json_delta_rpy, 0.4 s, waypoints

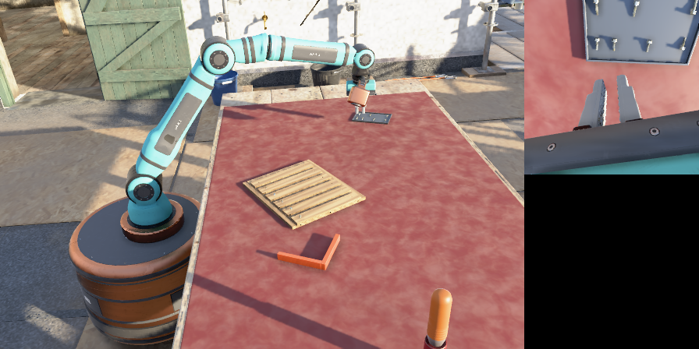R 951 162 60, 0 3 -100, 99 -13 0, 15. Base. Camera 611 -1668 832, -4 87 -49, 100 0 -8

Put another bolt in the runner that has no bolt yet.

{"arm": {"position": {"x": 48.8, "y": 58.4, "z": -17.6}, "rotation": {"roll": -2.5, "pitch": -0.2, "yaw": -21.5}}, "base": {"forward": 0.0, "left": 0.1, "turn_left": 0.0}}
